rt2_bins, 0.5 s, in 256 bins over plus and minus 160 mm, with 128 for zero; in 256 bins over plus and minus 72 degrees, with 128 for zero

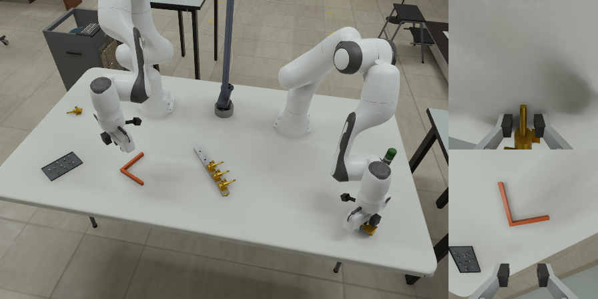R 510 -320 191, 0 0 -100, 57 82 0, 34. L 566 642 16, 11 10 -99, -69 73 0, 26. Camera 1295 226 1075, -69 -12 -72, -19 98 2

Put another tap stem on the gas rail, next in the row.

0 128 128 128 128 128 128 145 128 128 128 128 128 128 254
